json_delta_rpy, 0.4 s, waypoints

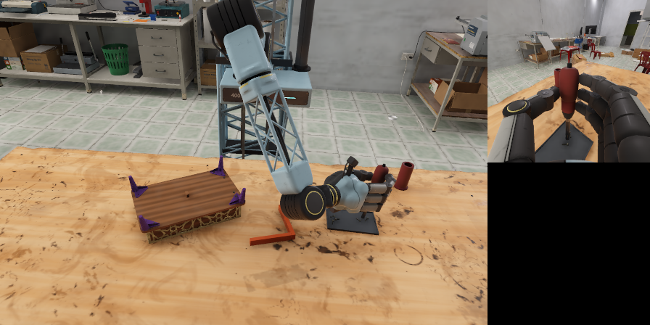R 598 383 148, -58 80 -15, 81 59 -3, 29, tips 0 -27 175, 30 25 177, 0 26 177, -30 24 178. Camera 1359 60 702, -83 -6 -56, -8 100 2

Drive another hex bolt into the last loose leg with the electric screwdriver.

{"arm": {"position": {"x": 0.0, "y": 0.0, "z": -6.0}, "rotation": {"roll": -0.4, "pitch": -0.2, "yaw": 0.3}, "grip": 0.09, "thumb": {"thumb_x": 0.0, "thumb_y": 19.0, "thumb_z": -6.7}, "index": {"index_x": 0.0, "index_y": -11.6, "index_z": -3.2}, "middle": {"middle_x": 0.0, "middle_y": -10.9, "middle_z": -3.9}, "ring": {"ring_x": 0.0, "ring_y": -10.8, "ring_z": -3.9}}}
